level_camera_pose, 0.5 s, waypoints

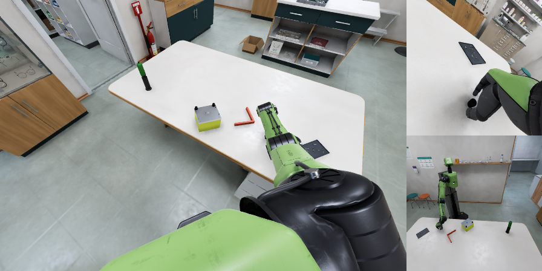R 393 723 460, -3 100 2, 83 3 -56, 20, tips 15 23 124, 15 71 125, 7 43 74, -10 41 66. Base. Head -22 56. Camera 1505, 0 83 56, 100 0 0
R598681365497600502583503444020t500500500i500500500m500500500r500500500 B500500500 E500500

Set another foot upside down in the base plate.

R598682365497600503583504445016t500504500i500497500 E500499
